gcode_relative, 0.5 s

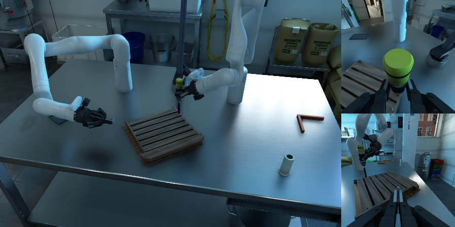R 520 -243 126, 0 99 -12, 100 0 0, 2. L 302 54 173, -42 -70 -59, -86 51 1, 31. Camera 1415 218 914, -78 -15 -61, -19 98 0

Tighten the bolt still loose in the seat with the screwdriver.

T1 G91 G1 X0.0 Y0.0 Z0.0 A0.0 B0.0 C0.0 S0.0
T2 G91 G1 X0.8 Y0.4 Z-7.3 A0.0 B0.0 C0.0 S0.4
